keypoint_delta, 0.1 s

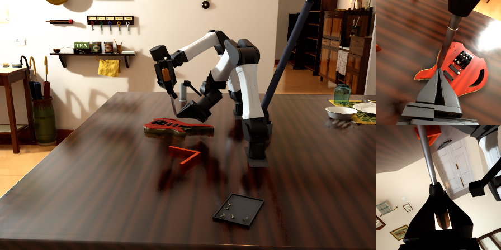R -77 296 1556, 14 12 -98, 97 -22 11, 27. L -37 421 1570, -75 64 -18, -22 2 98, 1. Camera 1262, 0 28 96, 100 -1 0

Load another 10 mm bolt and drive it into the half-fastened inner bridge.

R488502498515503501493501499 L500500500501500496499500504
